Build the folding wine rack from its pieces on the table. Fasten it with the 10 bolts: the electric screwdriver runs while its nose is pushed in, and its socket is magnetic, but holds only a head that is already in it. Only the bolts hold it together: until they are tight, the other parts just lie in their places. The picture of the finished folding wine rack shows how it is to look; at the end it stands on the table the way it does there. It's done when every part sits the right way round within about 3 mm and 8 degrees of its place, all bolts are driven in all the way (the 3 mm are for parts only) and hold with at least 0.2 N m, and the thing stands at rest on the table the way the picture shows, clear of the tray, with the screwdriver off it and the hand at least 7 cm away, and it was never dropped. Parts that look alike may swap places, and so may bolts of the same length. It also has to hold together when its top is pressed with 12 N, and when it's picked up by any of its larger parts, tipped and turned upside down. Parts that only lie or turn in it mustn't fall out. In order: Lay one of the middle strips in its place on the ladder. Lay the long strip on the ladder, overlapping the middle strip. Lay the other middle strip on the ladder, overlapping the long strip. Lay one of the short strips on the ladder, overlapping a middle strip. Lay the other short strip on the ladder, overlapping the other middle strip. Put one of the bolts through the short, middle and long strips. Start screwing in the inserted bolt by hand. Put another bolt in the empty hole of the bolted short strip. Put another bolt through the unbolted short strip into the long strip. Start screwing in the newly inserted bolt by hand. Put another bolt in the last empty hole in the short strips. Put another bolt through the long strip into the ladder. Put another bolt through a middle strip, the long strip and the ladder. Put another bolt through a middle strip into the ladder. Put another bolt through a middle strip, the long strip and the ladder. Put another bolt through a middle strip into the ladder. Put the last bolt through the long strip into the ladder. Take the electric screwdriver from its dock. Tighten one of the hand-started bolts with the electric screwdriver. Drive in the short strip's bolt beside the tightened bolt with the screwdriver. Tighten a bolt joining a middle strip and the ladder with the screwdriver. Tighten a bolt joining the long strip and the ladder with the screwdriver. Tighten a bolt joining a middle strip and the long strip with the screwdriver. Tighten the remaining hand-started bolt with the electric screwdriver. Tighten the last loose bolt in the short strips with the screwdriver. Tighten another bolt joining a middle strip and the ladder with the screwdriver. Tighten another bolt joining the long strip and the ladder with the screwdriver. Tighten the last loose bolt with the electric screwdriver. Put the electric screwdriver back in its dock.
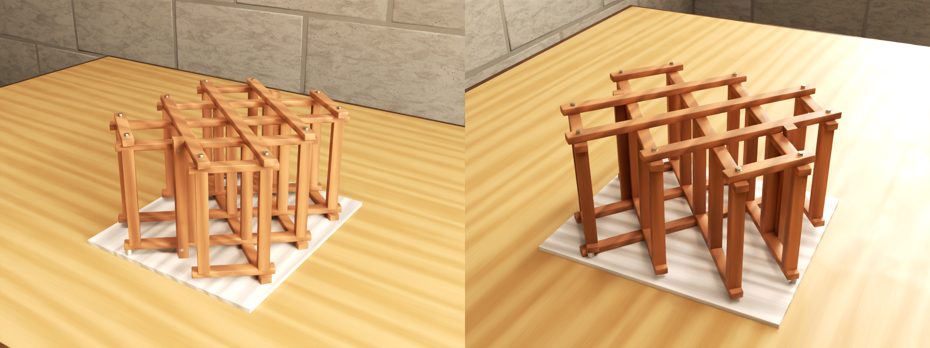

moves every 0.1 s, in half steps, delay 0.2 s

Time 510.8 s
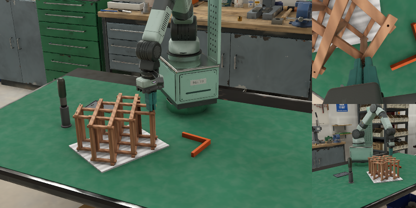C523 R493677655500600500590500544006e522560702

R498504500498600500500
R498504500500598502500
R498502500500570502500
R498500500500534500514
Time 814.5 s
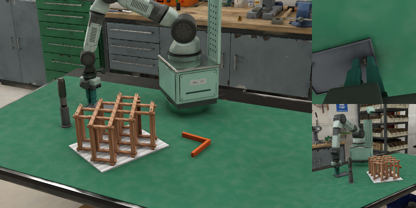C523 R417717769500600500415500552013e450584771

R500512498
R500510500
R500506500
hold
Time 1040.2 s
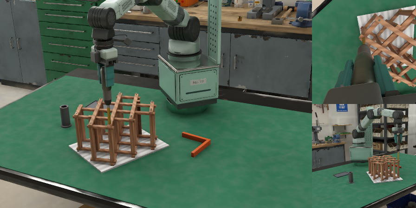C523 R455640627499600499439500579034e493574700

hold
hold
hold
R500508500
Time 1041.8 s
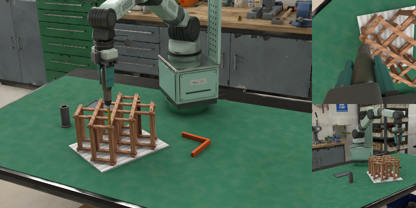C523 R456640627499600499439500579034e493574700

R500508500
hold
hold
hold
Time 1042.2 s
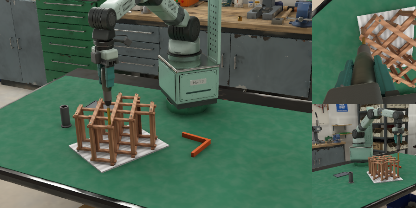C523 R456640627499600499438500579034e493574700

hold
hold
hold
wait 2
R498506500
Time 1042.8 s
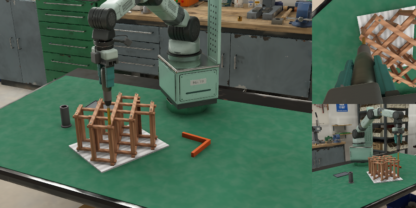C523 R456640627499600499439500579034e493574700

R498496500
R500482502
R507462505
R521444515
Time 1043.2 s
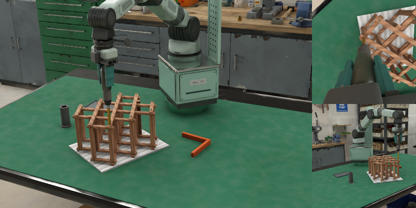C523 R455639627499600499439500579034e493574700

R549462534
R570486551
R570498553502500498500
R556500543
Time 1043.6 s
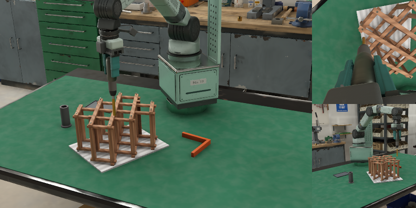C523 R462632632499600499439500579034e496567704

R535506526
R518508513
R505506503
hold
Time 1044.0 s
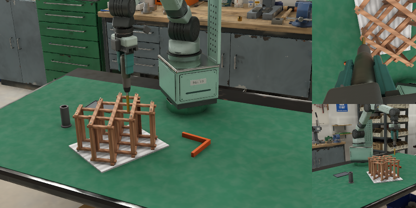C523 R472633640499600499439500579034e503556713

R500498500
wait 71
R502502502
R507508503
R509512505
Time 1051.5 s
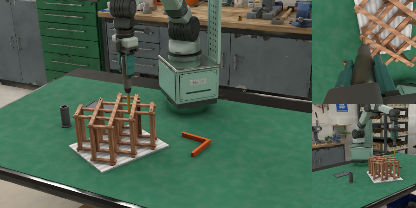C523 R473634640500600500439500579034e504556713

R509512503
R504508501
hold
hold
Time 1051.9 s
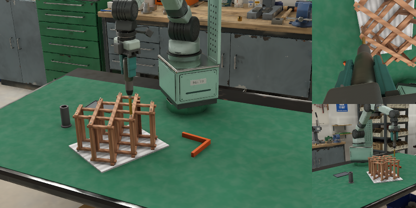C523 R474637641500600500439500579034e504555713

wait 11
R500500500
R500504500
R500506500
R500506500
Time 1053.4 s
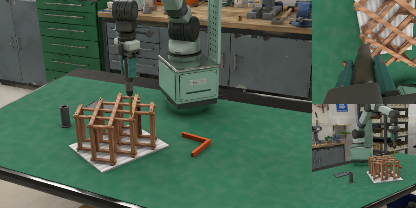C523 R474637641500600500439500579034e504556713

R500508500
R500508500
hold
R500508502
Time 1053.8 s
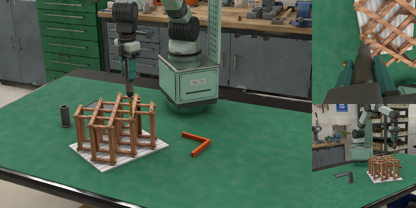C523 R474638641500600500439500579034e504556713

hold
hold
R502506500
hold
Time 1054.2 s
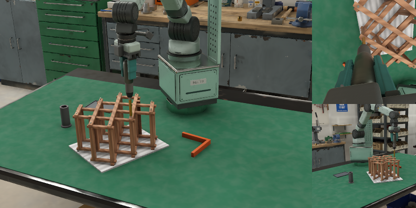C523 R474639641499600500439500579034e504556713

hold
hold
R500508500
R500508502
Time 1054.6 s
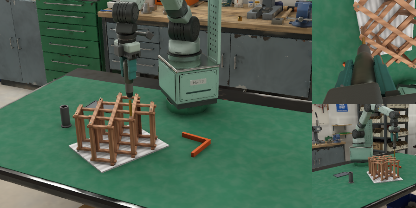C523 R474639641499600500439500579034e504556713

hold
R500506502
hold
hold
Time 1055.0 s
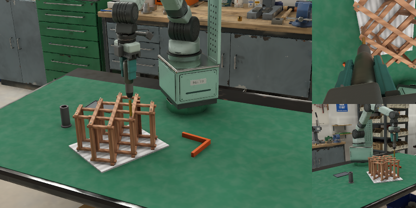C523 R474639641499600499439500579034e504556713

hold
hold
R500508500
hold
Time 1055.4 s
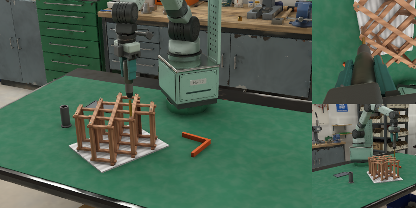C523 R474639641499600499439500579034e504556713

hold
hold
hold
hold
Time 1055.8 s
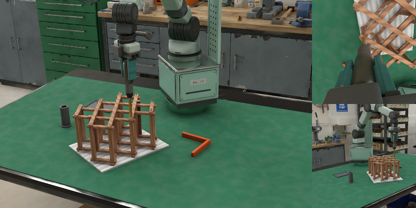C523 R474639641499600499439500579034e504556713

R500508502
hold
hold
hold
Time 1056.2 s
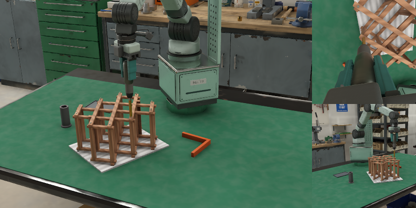C523 R474639641499600499439500579034e504556713

hold
hold
hold
hold
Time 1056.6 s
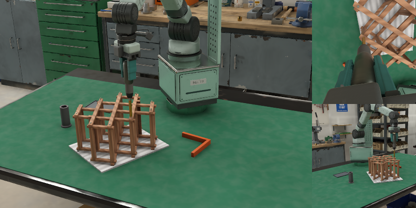C523 R474639641499600499439500579034e504556713

hold
R500508500
hold
hold
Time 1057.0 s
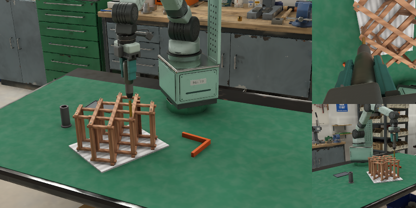C523 R474639641500600499439500579034e504556713

hold
hold
hold
R500508502
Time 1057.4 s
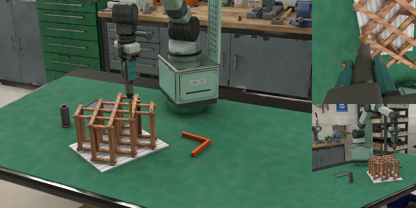C523 R474640641500600499439500579034e504556713

hold
hold
hold
hold
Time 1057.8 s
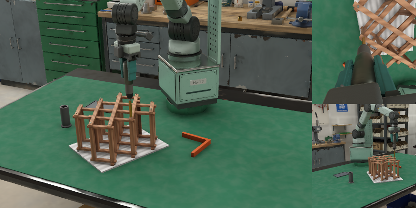C523 R474640641500600499439500579034e504556713

hold
hold
R500508500
hold
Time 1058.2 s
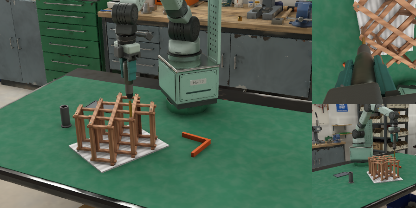C523 R474640641500600499439500579034e504556713

hold
hold
hold
hold
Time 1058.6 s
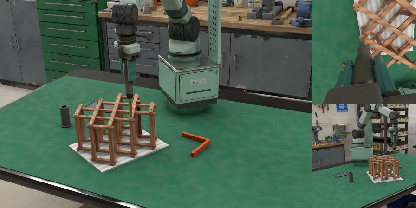C523 R474640641500600499439500579034e504556713

R500508502
hold
hold
hold
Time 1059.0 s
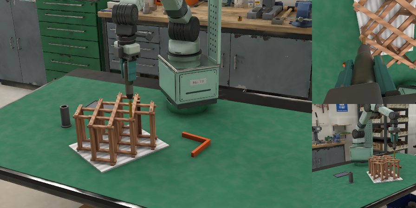C523 R474640641499600499439500579034e504556713

hold
hold
hold
hold
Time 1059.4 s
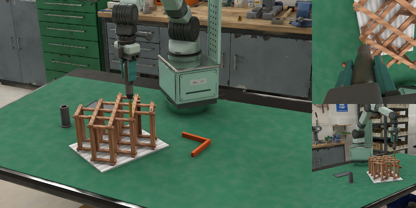C523 R474640641500600499439500579034e504556713

hold
R500508500
hold
hold
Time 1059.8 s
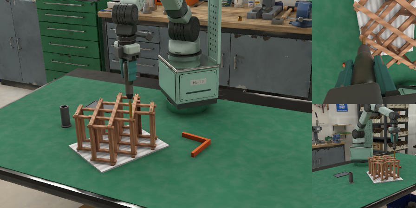C523 R474640641500600499438500579034e504556713

R500506502
R500500502
R500490502
R505472503
R512450508
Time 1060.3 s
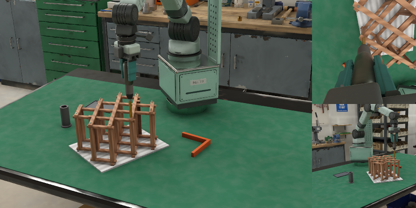C523 R474640641499600499438500579034e504556713

R537448524
R563474546
R572494555
R565498550
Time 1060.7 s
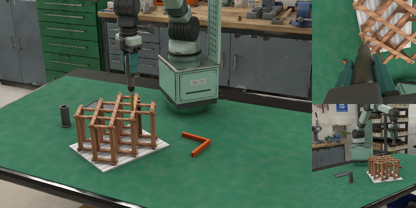C523 R479632645500600499439500579034e509550719

R543504535
R523510518
R510508508
hold
